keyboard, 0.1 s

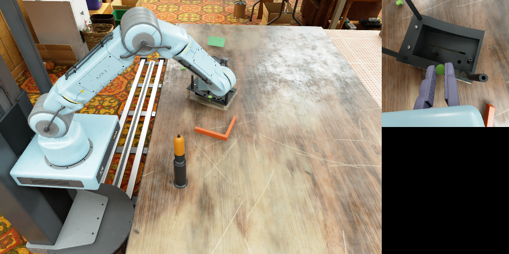R 108 642 917, 2 64 76, 100 0 -3, 15. Base. Camera 1508, 0 69 72, 100 0 0

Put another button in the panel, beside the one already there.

> f9 w1 x5
